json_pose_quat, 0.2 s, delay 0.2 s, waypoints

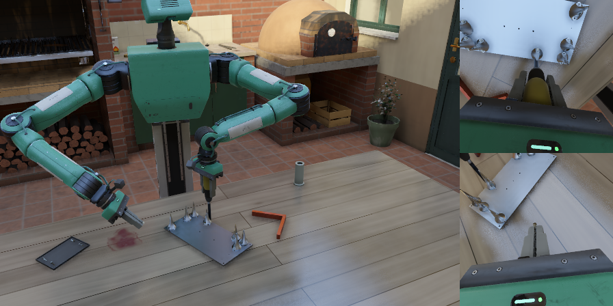R 597 -190 865, 18 68 -71, 97 -26 -1, 2. L 510 67 900, 1 -2 -100, -86 -52 0, 34. Base. Camera 1768 -149 1637, -88 21 -42, 24 97 -2
{"right": {"position": [0.597, -0.190, 0.865], "rotation": [0.235, -0.734, -0.561, -0.302], "gripper": 0.002}, "left": {"position": [0.510, 0.067, 0.900], "rotation": [0.005, 0.871, -0.491, 0.008], "gripper": 0.034}, "base": [0.000, 0.000, 0.000]}

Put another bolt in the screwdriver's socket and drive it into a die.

{"right": {"position": [0.597, -0.189, 0.866], "rotation": [0.232, -0.737, -0.560, -0.299], "gripper": 0.000}, "left": {"position": [0.517, 0.055, 0.950], "rotation": [0.014, 0.871, -0.491, 0.010], "gripper": 0.000}, "base": [0.000, 0.001, -0.001]}
